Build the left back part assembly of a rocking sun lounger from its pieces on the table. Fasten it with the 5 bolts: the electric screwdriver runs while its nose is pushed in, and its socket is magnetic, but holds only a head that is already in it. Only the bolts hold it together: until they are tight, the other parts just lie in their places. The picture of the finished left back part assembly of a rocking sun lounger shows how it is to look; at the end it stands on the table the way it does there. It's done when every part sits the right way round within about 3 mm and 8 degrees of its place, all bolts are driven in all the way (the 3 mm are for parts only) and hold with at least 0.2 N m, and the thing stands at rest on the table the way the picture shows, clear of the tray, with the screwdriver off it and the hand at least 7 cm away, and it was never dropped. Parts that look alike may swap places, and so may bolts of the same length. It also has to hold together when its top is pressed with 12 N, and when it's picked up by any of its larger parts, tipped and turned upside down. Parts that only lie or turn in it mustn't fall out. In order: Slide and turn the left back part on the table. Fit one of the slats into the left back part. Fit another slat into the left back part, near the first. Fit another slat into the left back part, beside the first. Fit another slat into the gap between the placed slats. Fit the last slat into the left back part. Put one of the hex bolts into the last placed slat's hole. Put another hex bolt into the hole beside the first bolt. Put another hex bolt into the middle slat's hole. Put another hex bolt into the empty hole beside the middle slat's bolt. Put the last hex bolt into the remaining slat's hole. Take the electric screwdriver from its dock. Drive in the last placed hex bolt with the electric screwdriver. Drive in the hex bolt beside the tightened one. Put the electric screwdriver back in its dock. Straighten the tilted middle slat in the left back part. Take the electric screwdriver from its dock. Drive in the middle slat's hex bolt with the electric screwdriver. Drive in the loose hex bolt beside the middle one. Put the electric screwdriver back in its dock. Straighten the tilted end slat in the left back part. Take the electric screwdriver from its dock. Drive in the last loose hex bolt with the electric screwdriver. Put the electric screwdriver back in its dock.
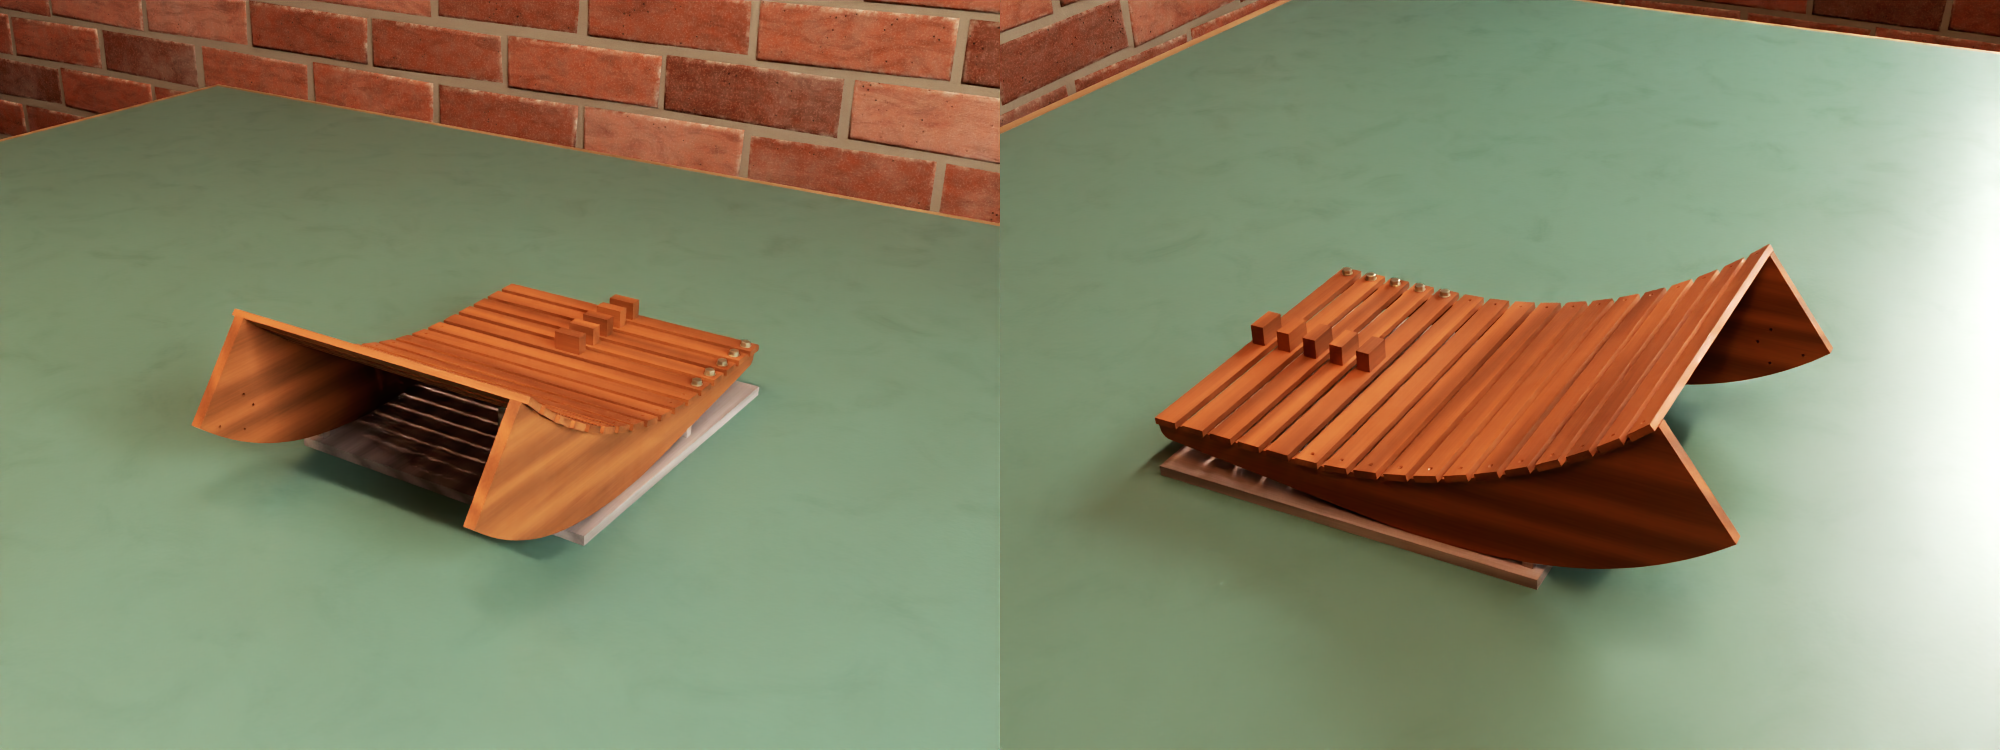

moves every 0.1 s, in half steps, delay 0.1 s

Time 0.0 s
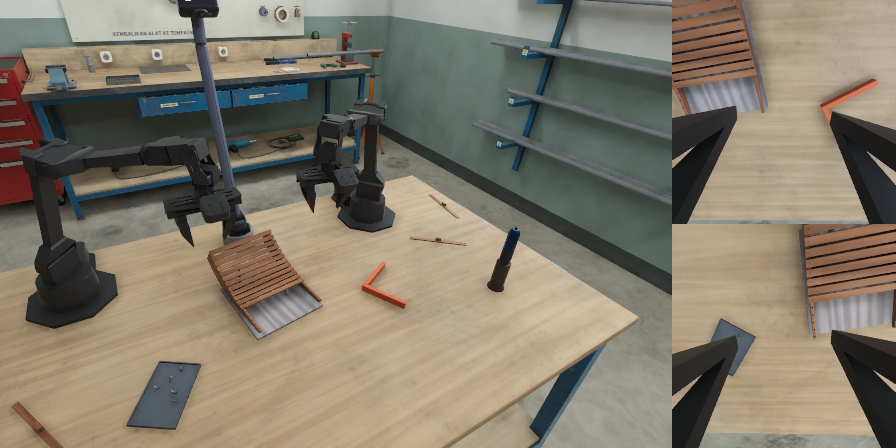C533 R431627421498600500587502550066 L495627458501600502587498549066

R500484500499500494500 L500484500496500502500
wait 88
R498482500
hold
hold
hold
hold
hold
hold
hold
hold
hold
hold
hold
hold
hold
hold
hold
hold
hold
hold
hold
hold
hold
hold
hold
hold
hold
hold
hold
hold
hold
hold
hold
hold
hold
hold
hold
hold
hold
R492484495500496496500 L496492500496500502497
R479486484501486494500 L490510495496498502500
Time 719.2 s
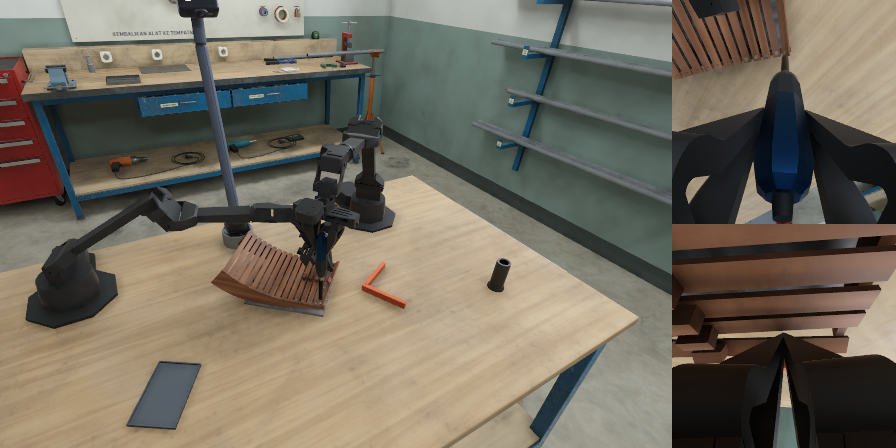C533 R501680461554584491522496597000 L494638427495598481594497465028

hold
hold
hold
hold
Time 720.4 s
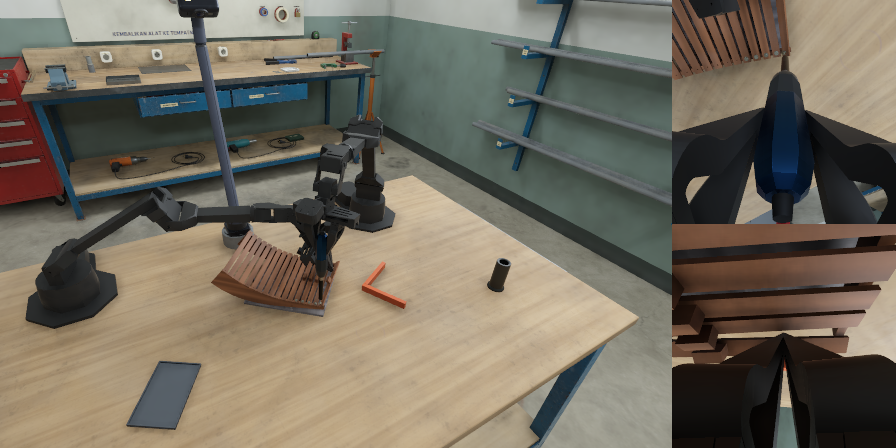C533 R501680461554584491522496597000 L494638427495598481594497465028

hold
hold
hold
hold
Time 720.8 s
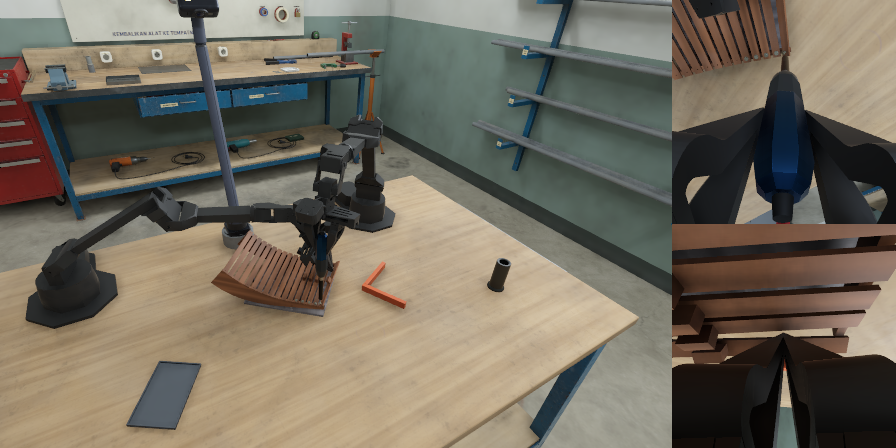C533 R501680461554584491522496597000 L494638427495598481594497465028

hold
hold
hold
hold
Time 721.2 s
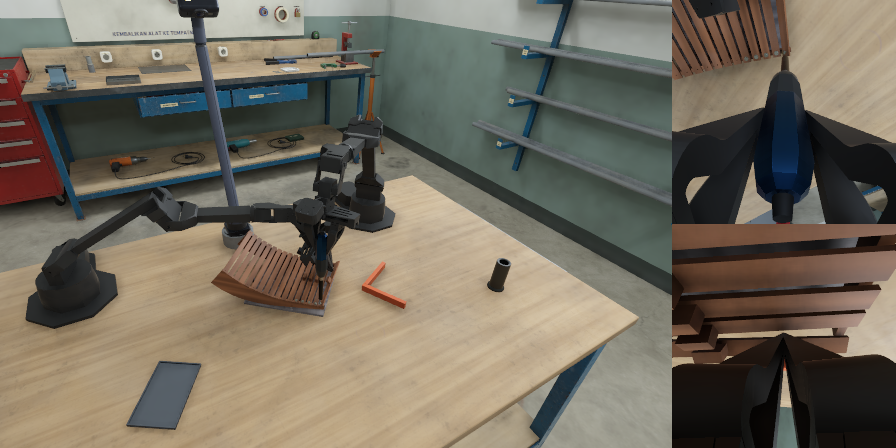C533 R501680461554584491522496597000 L494638427495598481594497465028

hold
hold
hold
hold
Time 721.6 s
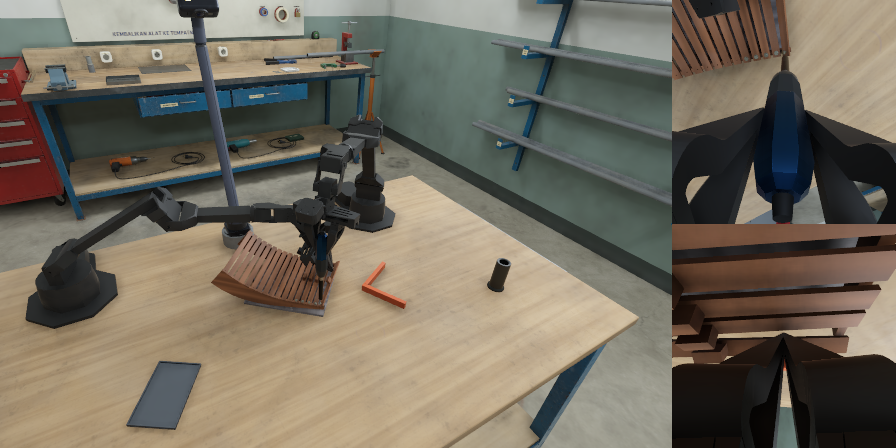C533 R501680461554584491522496597000 L494638427495598481594497465028

hold
hold
hold
hold
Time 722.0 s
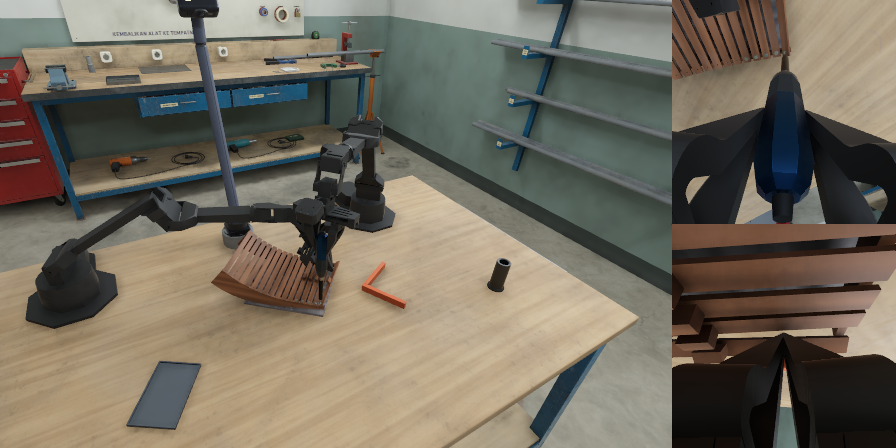C533 R501680461554584491522496597000 L494638427495598481594497465028

hold
hold
hold
hold
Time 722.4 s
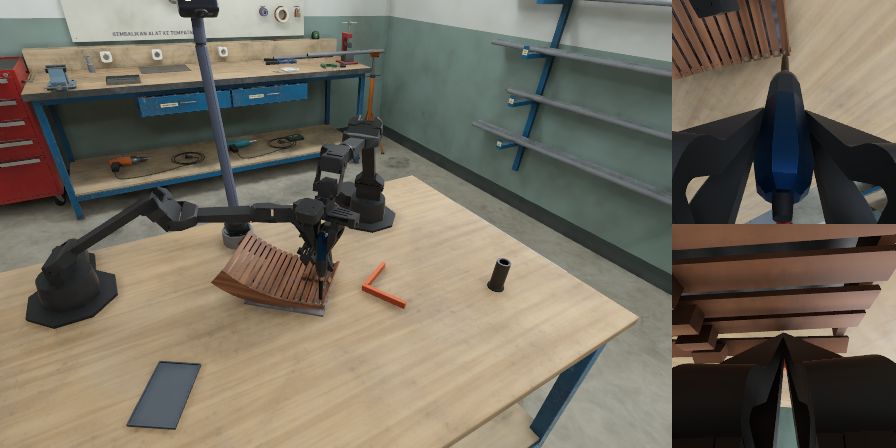C533 R501680461554584491522496597000 L494638427495598481594497465028

hold
hold
hold
hold
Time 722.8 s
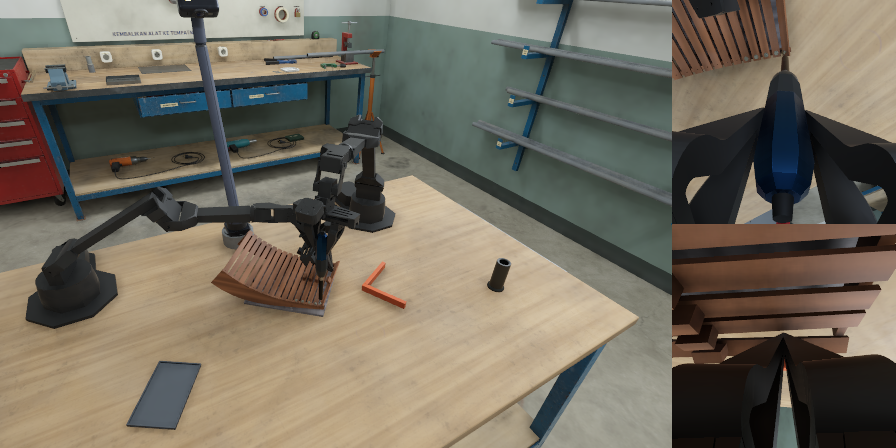C533 R501680461554584491522496597000 L494638427495598481594497465028

hold
hold
hold
hold
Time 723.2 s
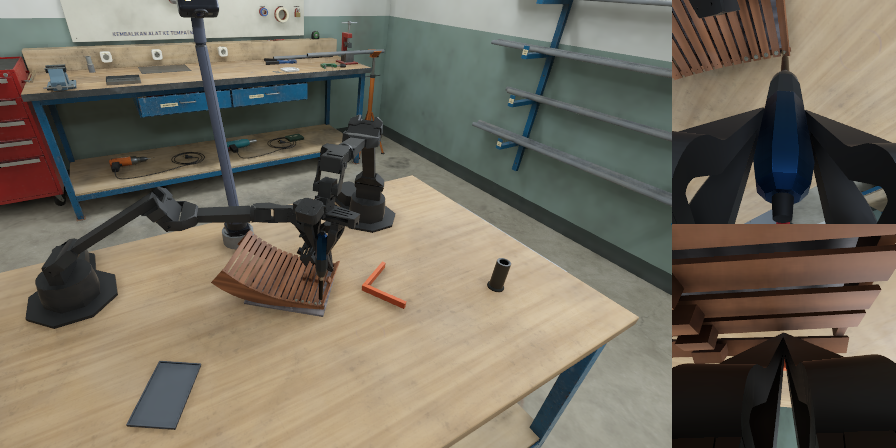C533 R501680461554584491522496597000 L494638427495598481594497465028

hold
hold
hold
hold
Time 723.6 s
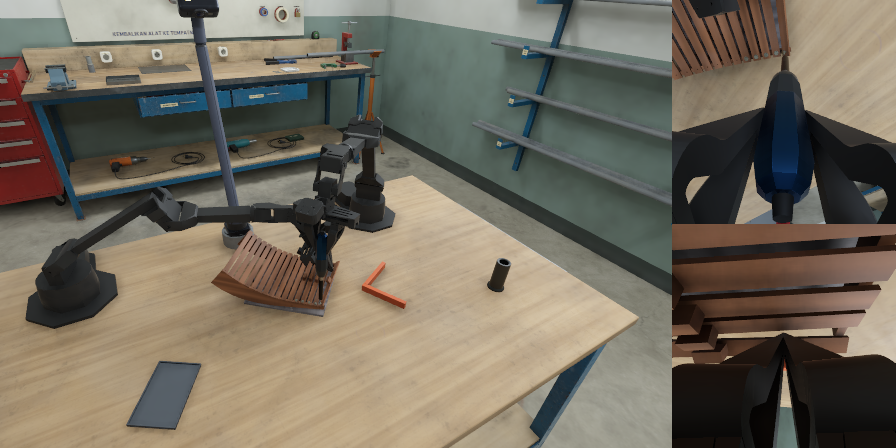C533 R501680461554584491522496597000 L494638427495598481594497465028

hold
hold
hold
hold
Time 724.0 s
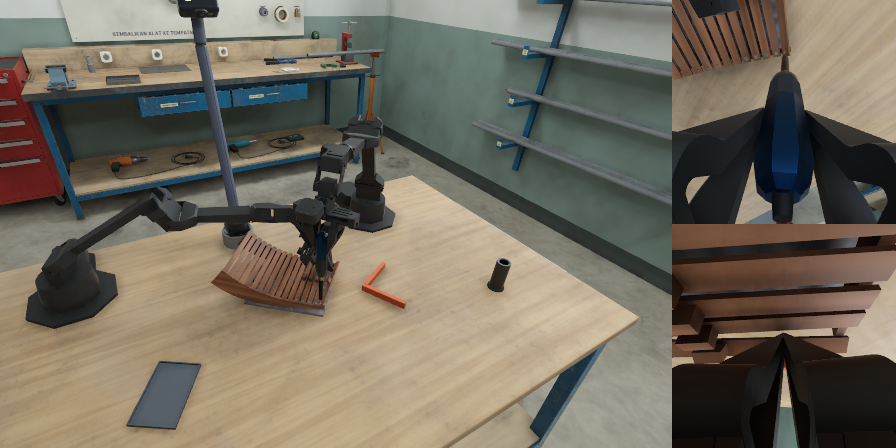C533 R501680461554584491522496597000 L494638427495598480594497465028

hold
hold
hold
hold
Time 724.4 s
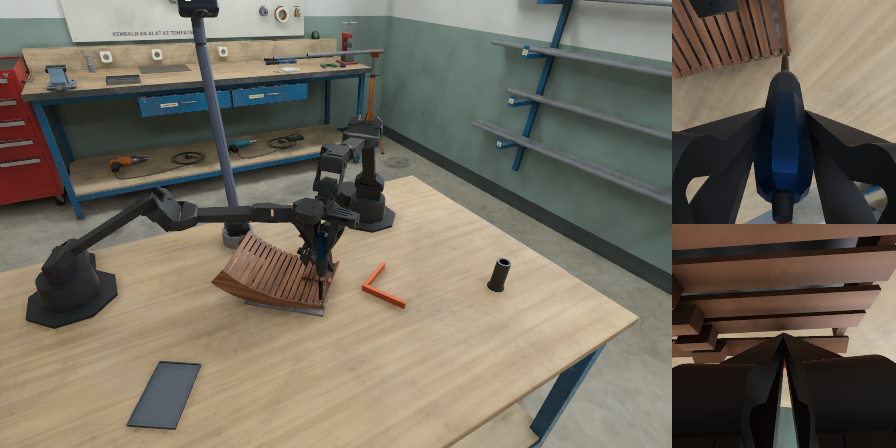C533 R501680461554584491522496597000 L494638427495598480594497465028

hold
hold
hold
hold
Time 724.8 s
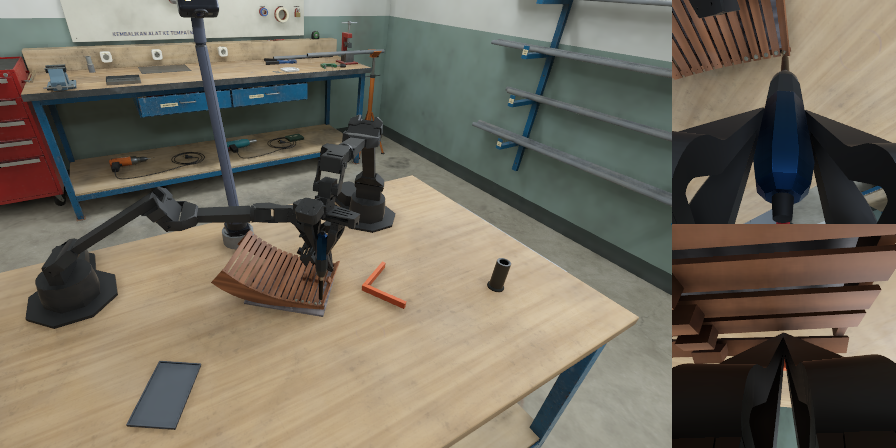C533 R501680461554584491522496597000 L494638427495598480594497465028

hold
hold
hold
hold
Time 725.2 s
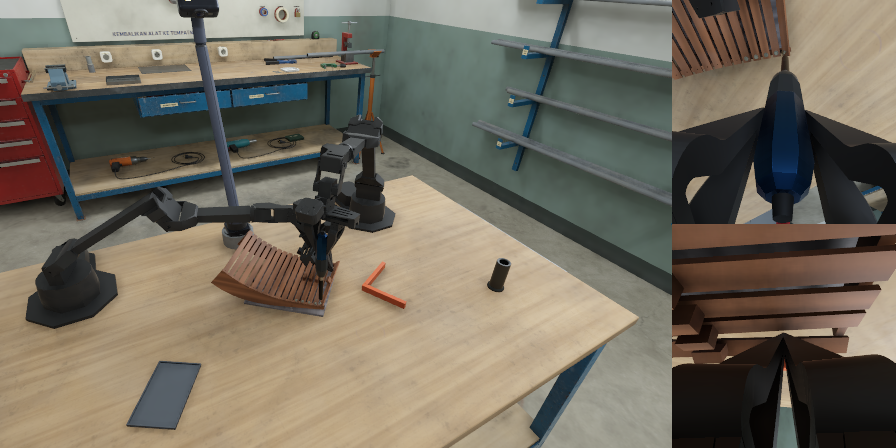C533 R501680461554584491522496597000 L494638427495598480594497465028

hold
hold
hold
hold
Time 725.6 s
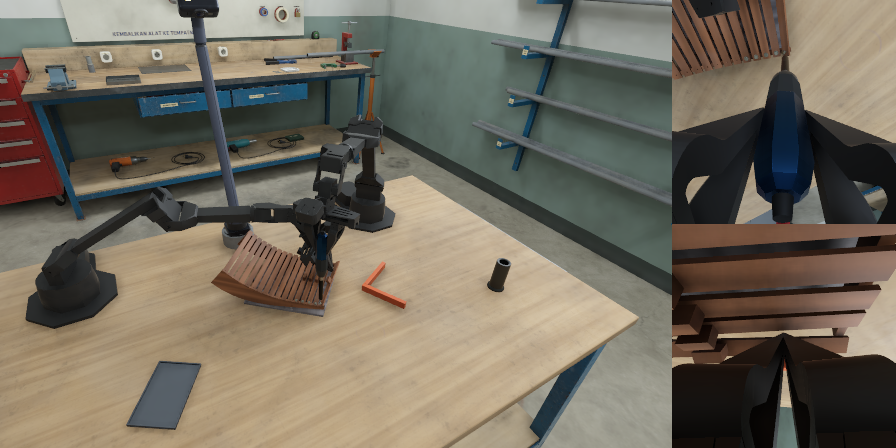C533 R501680461554584491522496597000 L494638427495598480594497465028

hold
hold
hold
hold
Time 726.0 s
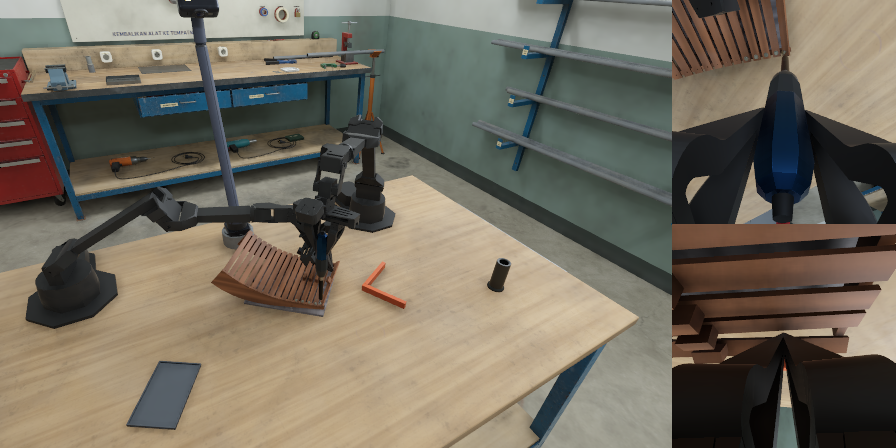C533 R501680461554584491522496597000 L494638427495598480594497465028

hold
hold
hold
hold
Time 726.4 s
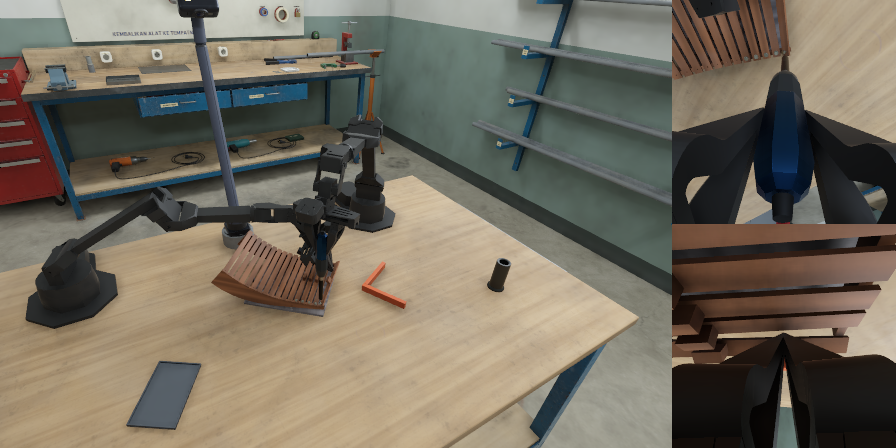C533 R501680461554584491522496597000 L494638427495598480594497465028

hold
hold
hold
R502486502500500496500
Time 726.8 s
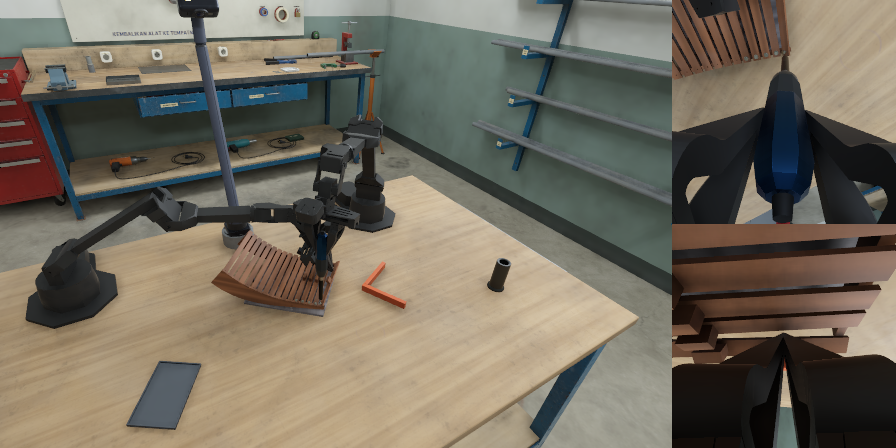C533 R501680461554584491522496597000 L494638427495598480594497465028

R506466504501500492500
R509444507503500490500
R509434507503500488500
R509430507
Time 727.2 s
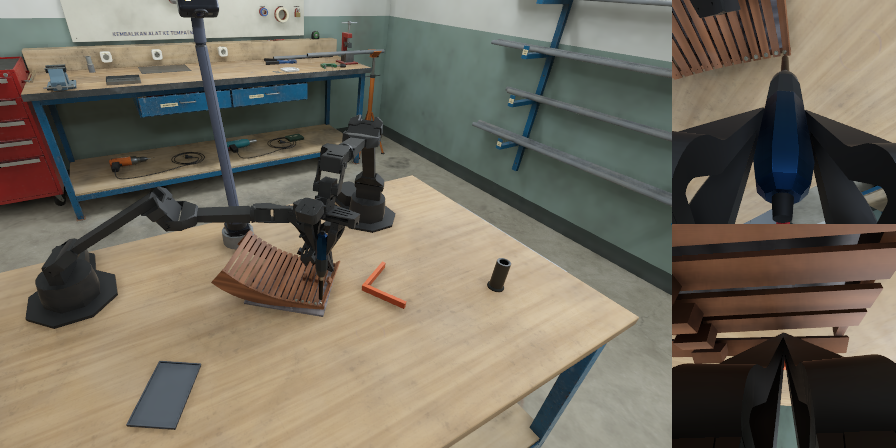C533 R501680461555583491522496597000 L494638427495598480594497465028

R509432509
R507434511503500490500
R505432510
R503430510
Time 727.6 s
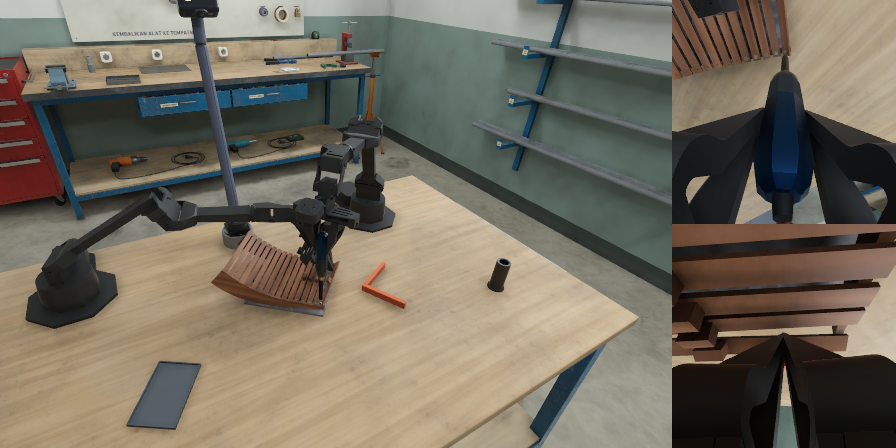C533 R501679461554584491523496597000 L494638427495598480594497465028

R507420513501498488500
R509410513501496486500
R509402513
R509394513
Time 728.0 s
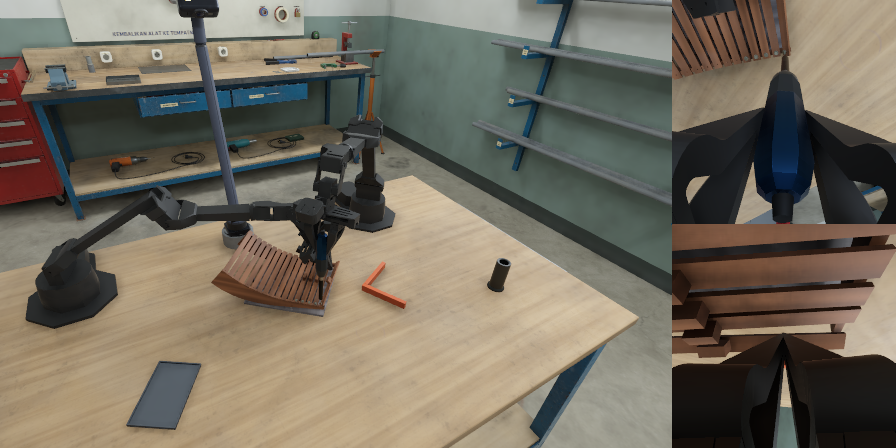C533 R500678462554584491522497597000 L494638427495598480594497465028

R509396511
R509404511503498484500
hold
hold
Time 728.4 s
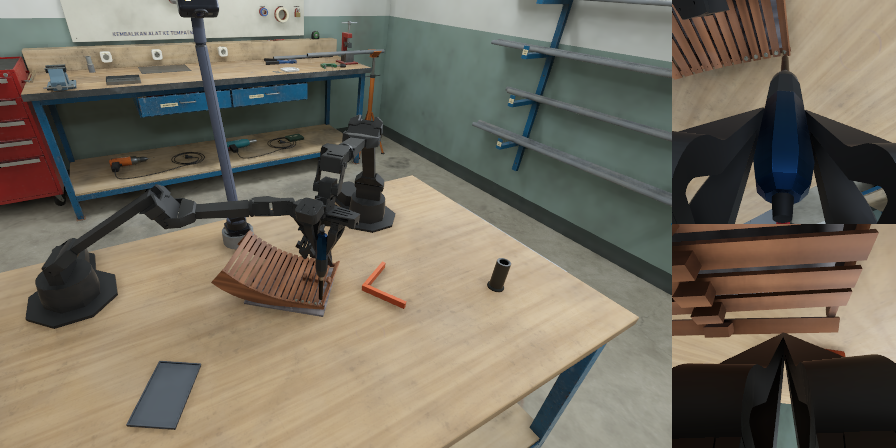C533 R500674462554584491522496597000 L494638427495598480594497465028

hold
hold
hold
hold
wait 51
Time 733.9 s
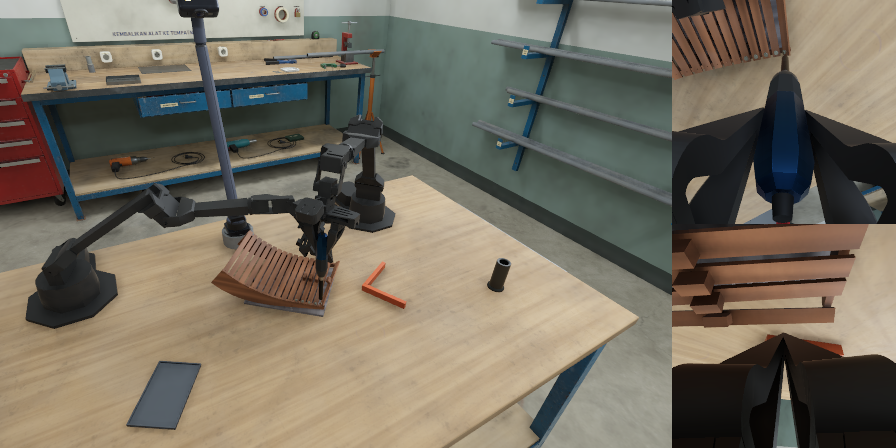C533 R501672462555583491522496598000 L494637427495598480594497465028

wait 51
R506438502 L502460498
R507426493501496490500 L504446496492498503500
R504418480503488486500 L520428500494492503500
R501412460506472478500 L551414512494478503500
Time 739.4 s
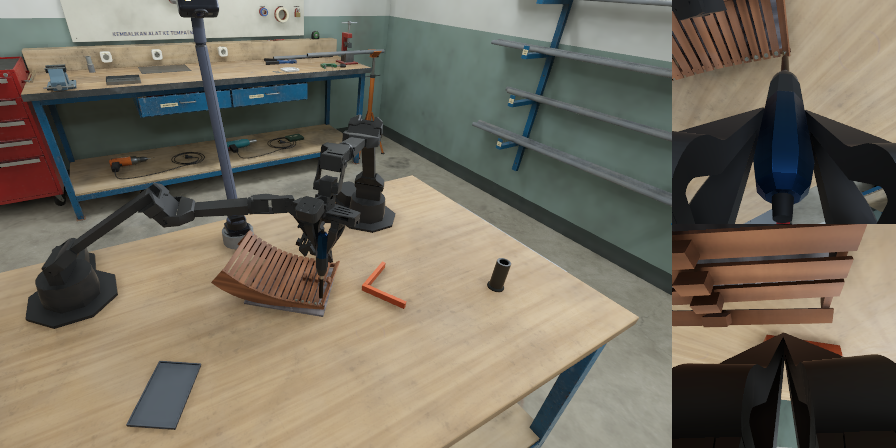C533 R500672463555583493519496598000 L494635427495598480594497466028

R499410440509462471514 L590418526496464504500
R494418423509458467507 L626424533496452504500
R493426419511462465510 L651426539494444503500
R492428427513464465500 L659440542496440504500
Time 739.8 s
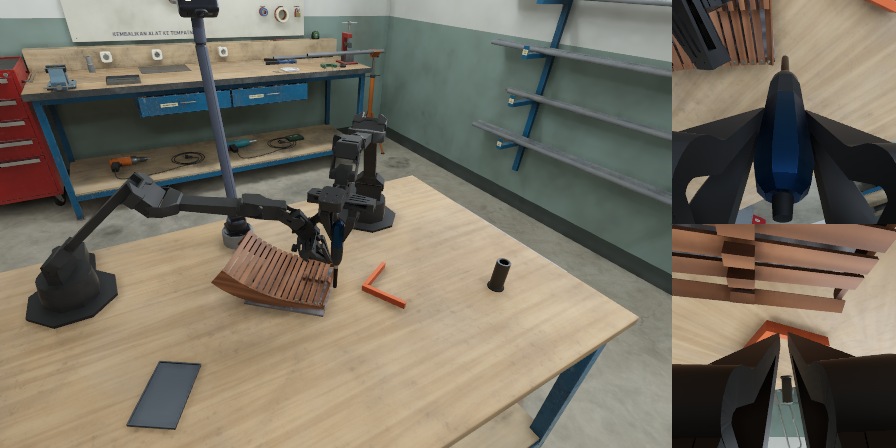C533 R499667455562578508497493600004 L506630430498598483598499482028

R493428439513468465506 L659448544498438502500
R493430445513472465500 L655450545496438502500
R492440447515474467500 L653446547496438502500
R492462447515474469500 L651444545494438501500
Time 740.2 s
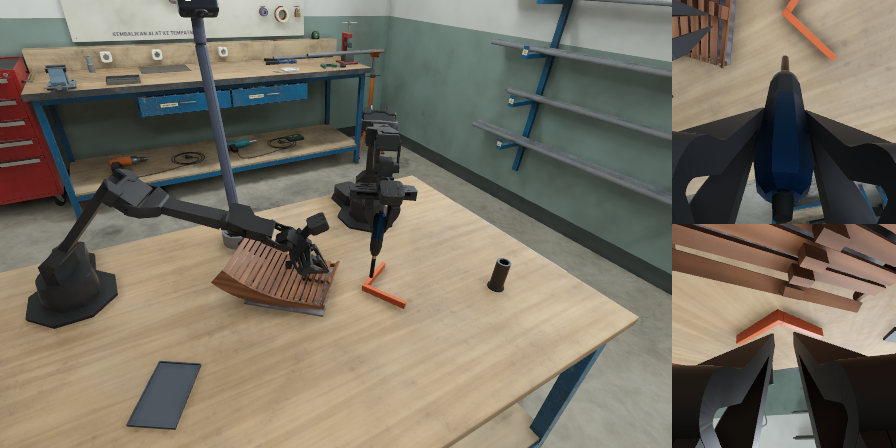C533 R497665446568569525475490596013 L530627436503599486599499516028

R493480443516474471500 L651442541492438499500
R491482439515472467500 L653442539490436497500
R492484433515470463500 L653448537490436497500
R490480425514464457500 L653458537492436495500
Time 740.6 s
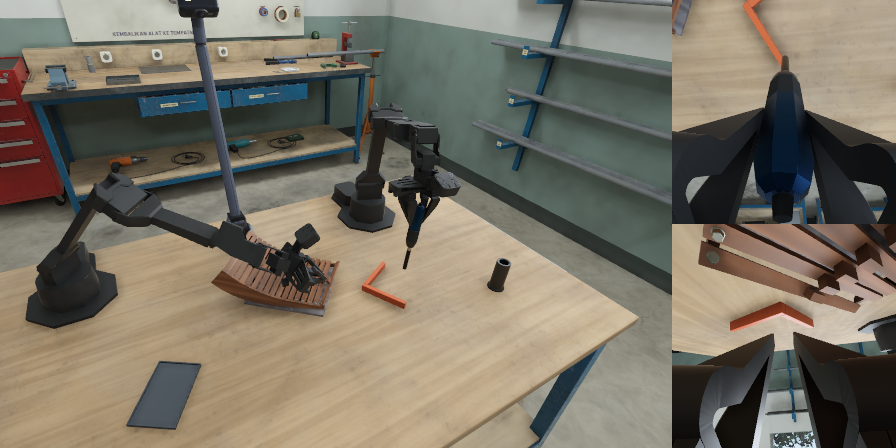C533 R496665437572555544454490588013 L556624443508599490586498551028

R492476423514466455500 L655468537492436495500
R496484433511476463500 L653476537493436493500
R500488452509486471500 L654482535493436493500
R504486476504494482500 L656478533493436493500
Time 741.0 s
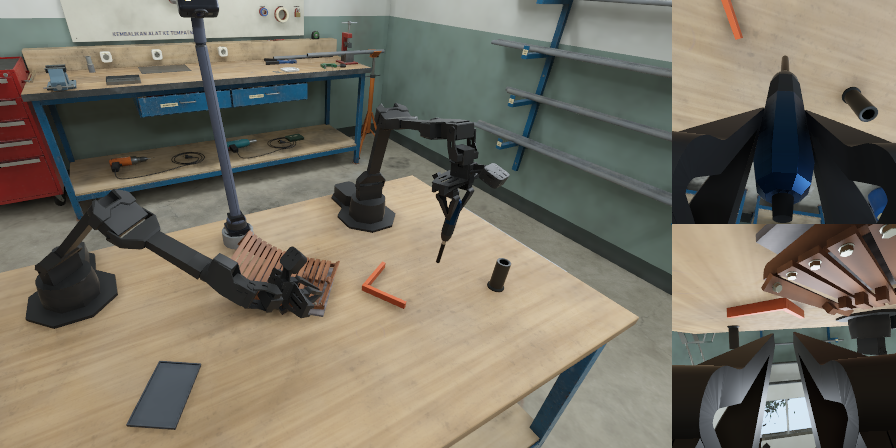C533 R494668426572539557440495579013 L579623449513599493563497578028

R506480495 L654474533491436491500
L654470535491438491500
L651468537489440489500
L647466539489442489500
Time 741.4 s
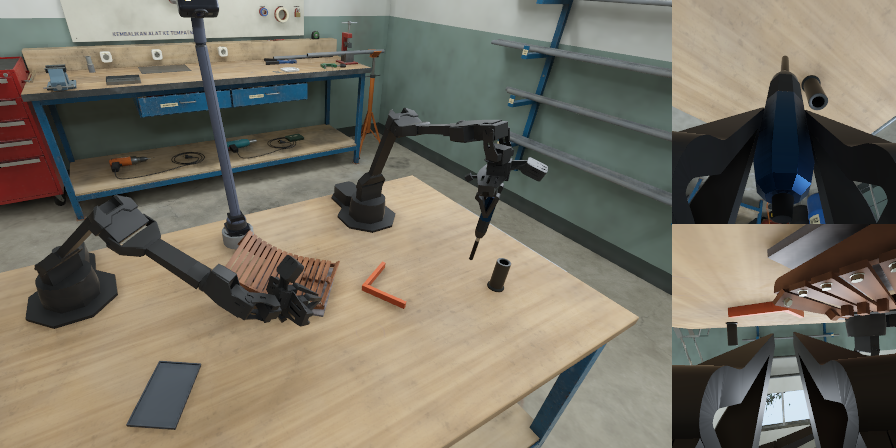C533 R493669426572537559438495579013 L600623454517598496537497593028

L631470539489448489500
L599480535489460489500
L566494528489474489500
L535516515
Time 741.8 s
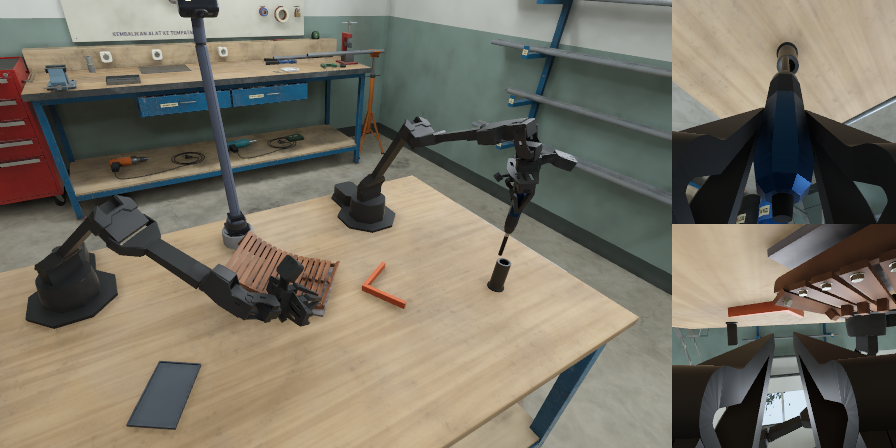C533 R493669426572537559438495579013 L620623461522598499510499600028

L515536507
L503540506
L502534504493500493500
L504528504
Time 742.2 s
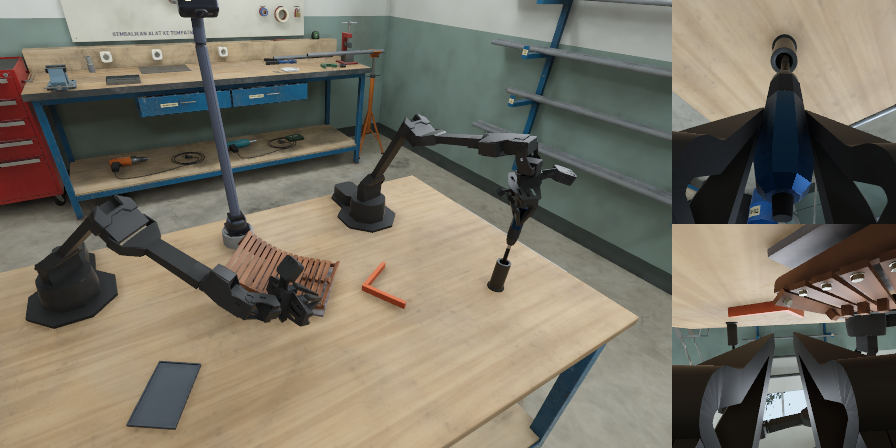C533 R493669426572537559438495579013 L622634461522598500508498600028

L504516502
L504494504
hold
hold
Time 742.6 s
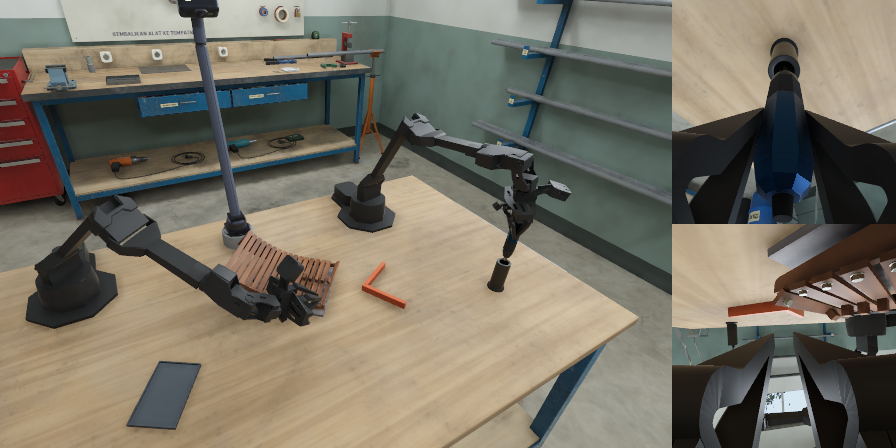C533 R493669426572537559438495579013 L623643461521598500509498600028

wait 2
L502456504
L498460502491500493500
L496466498
L494472498
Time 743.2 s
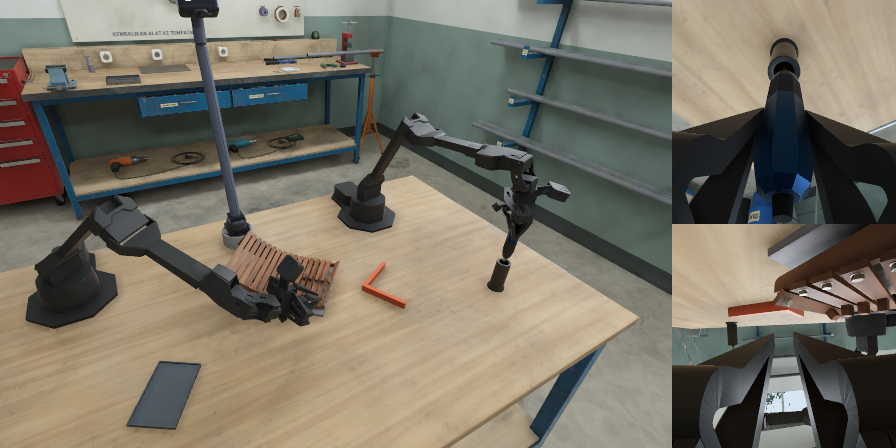C533 R493669426572537559438495579013 L623644461522598500509498600028

L494476498
L494480498491502491500
L496482498
L498486496493502493500
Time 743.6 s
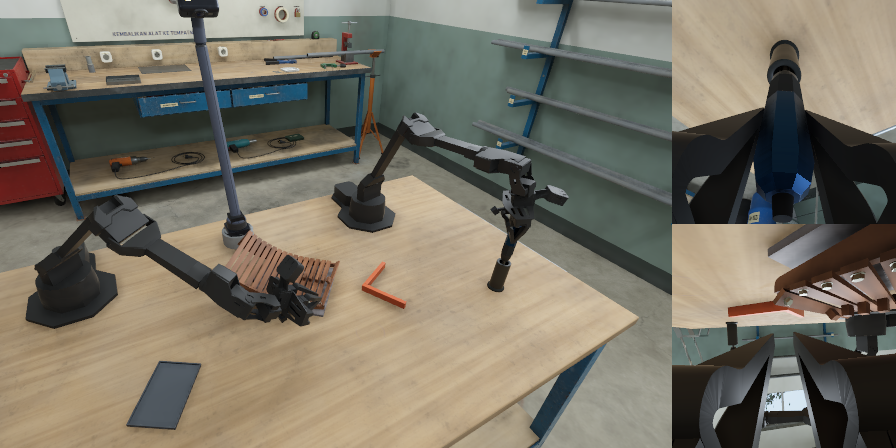C533 R493669426572537559438495579013 L622647461522598500509498600028

L500490496
L500486496
hold
hold
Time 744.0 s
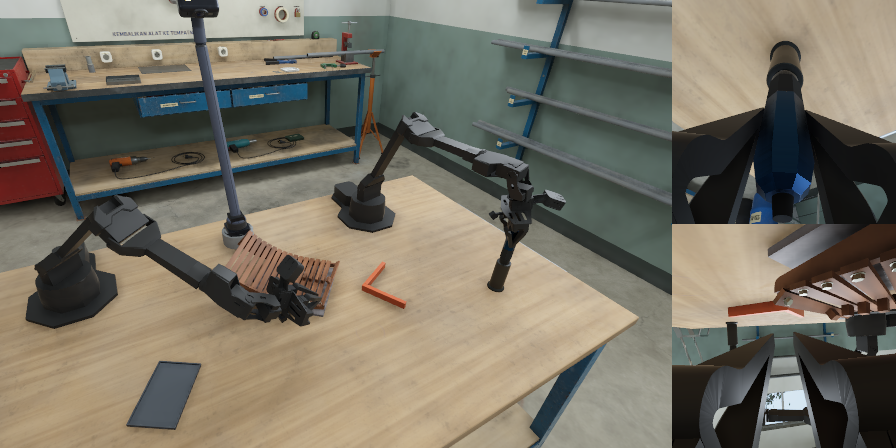C533 R493669426572537559438495579013 L622650461522598499510499599028

L498472498
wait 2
L502468498
L504466498494500496525
hold
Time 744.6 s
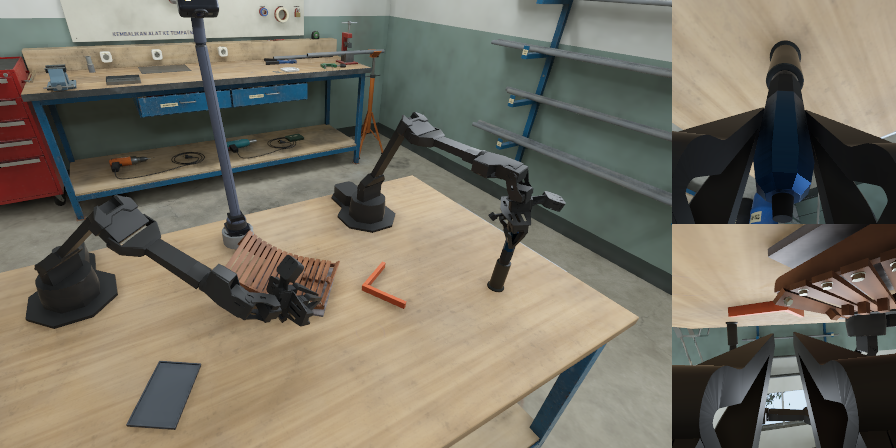C533 R494669426572537559438495579013 L622650461522597499510499599028

hold
hold
hold
hold
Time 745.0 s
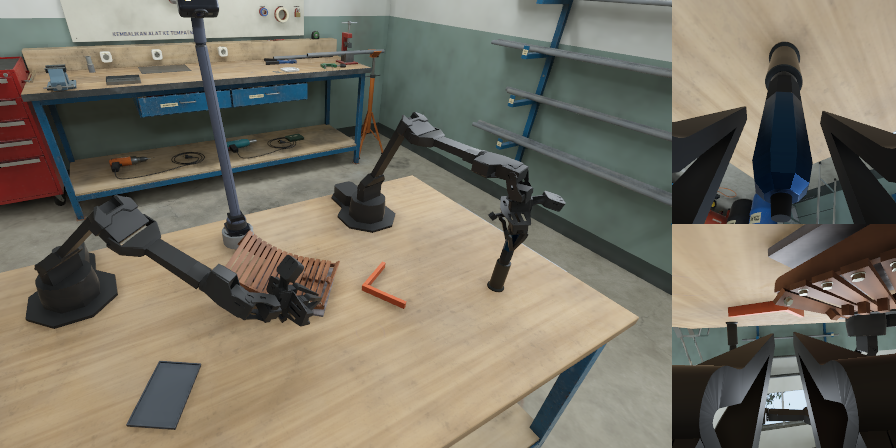C533 R494669426572537559438495579013 L622650461522598500510498599053

L504460496493500493500
L501440494491502493500
L495414494491502491503
L488392495
L484378497
L482382496493502493500
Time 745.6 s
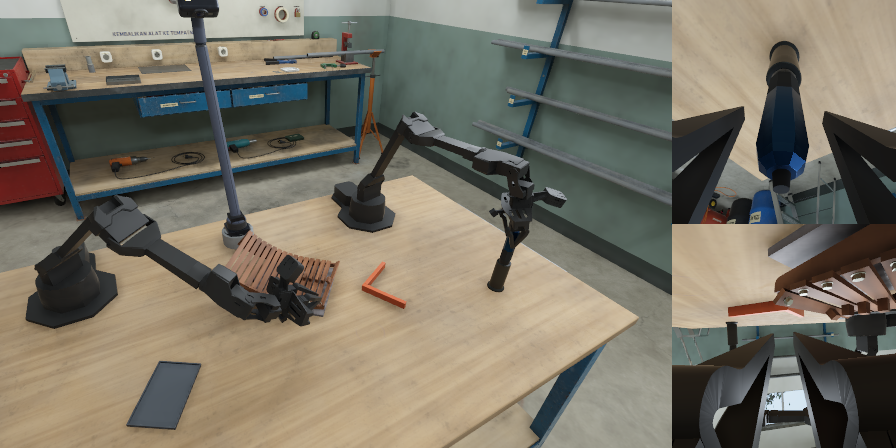C533 R494669426572537559438495579013 L622645461522598499510498600056

L484394497494502496500
L486404499
L488420499
L492442497
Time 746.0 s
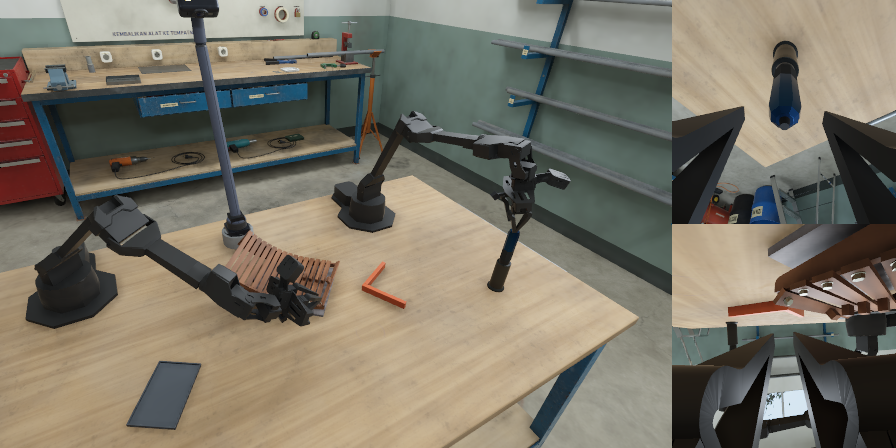C533 R494669426572537559438495579013 L620634461522597499510499599056

hold
hold
hold
hold
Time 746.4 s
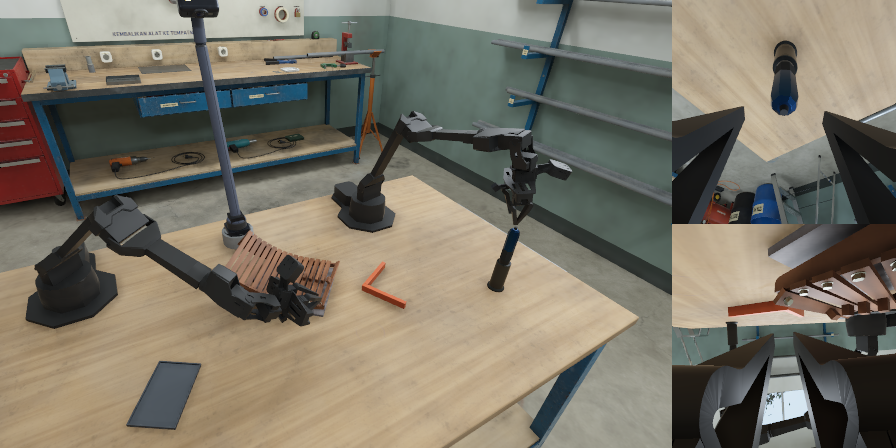C533 R494669426572537559438495579013 L619629461522597499510499600056

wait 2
L496472496
L488448497495506494500
L474432500495516492500
L442448497499538490500
L408472496505560488500
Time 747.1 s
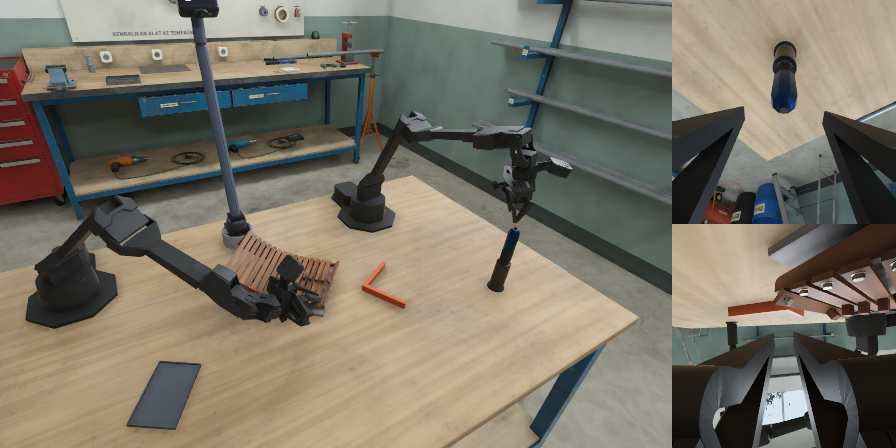C533 R494669426572537559438495579013 L618628461522597499512498599056

L380496494509576487500
L368514491513584487497
L368518491515586487507
L374516495515586487490
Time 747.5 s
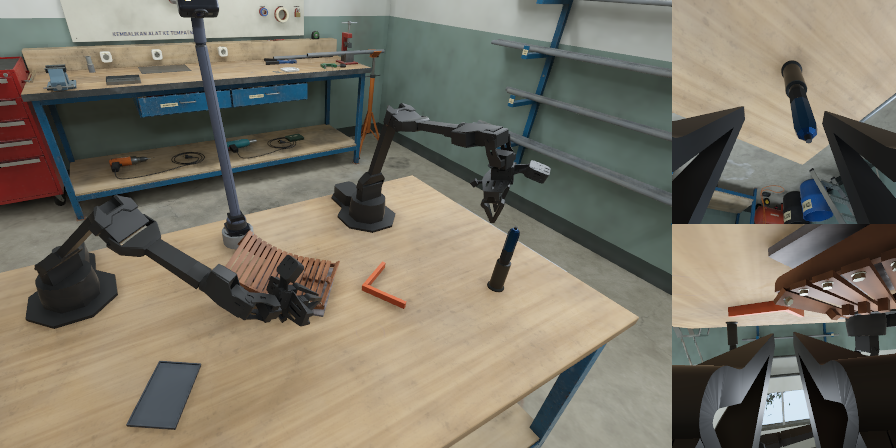C533 R494669426572537559438495579013 L600630459526597497551489585053

L378514496515586487495
L378512498515586487493
L378508496517588485500
L378508496517588485490
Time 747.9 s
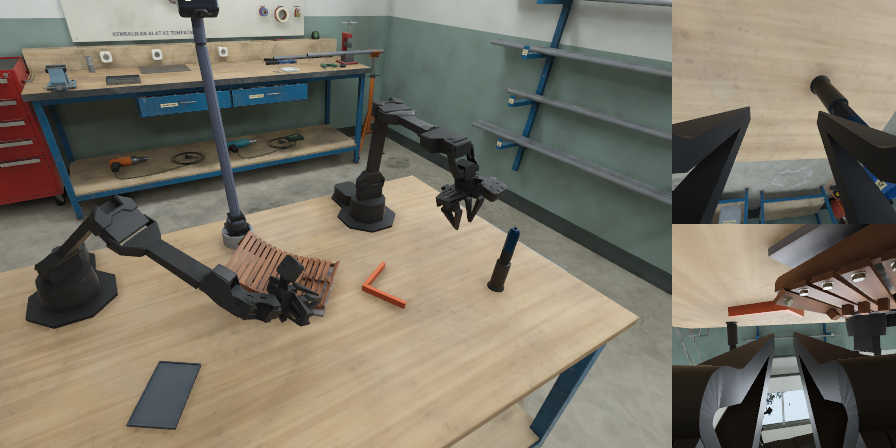C533 R494669426572537559438495579013 L581636458528596495584478550041

L380510494517586485500
L382516494519586488496
L382524492521586488500
L382532490525586488500
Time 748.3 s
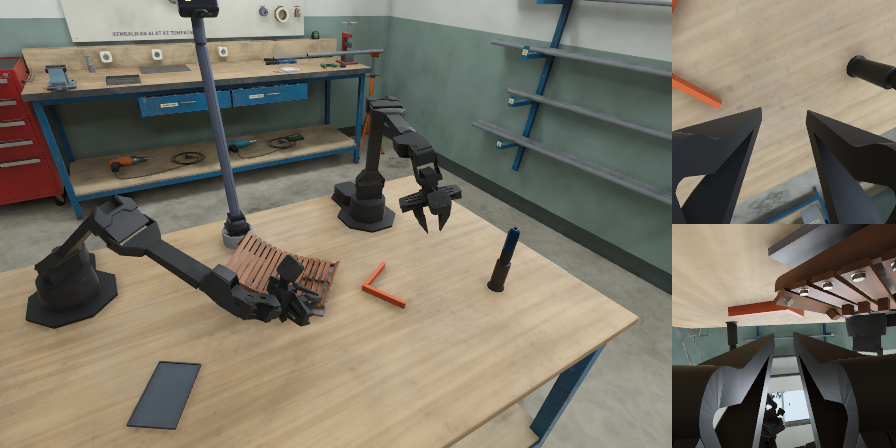C533 R494669426572537559438495579013 L565640456531595494595470509031

L380534490523586486500
L378536492525586486500
L378540492525586486500
L378538492525586486500
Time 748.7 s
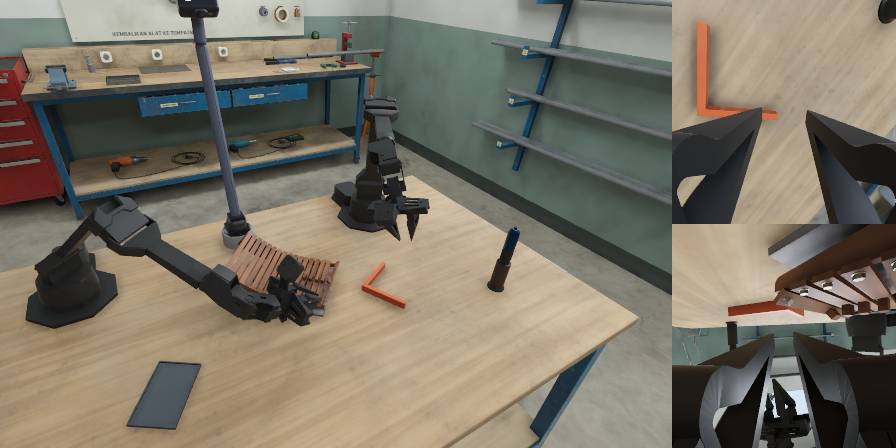C533 R494669426572537559438495579013 L544647454534594493583467455031

L380534490525584486500
L379530488523584486500
L375530487525582486500
L371528487525582486500
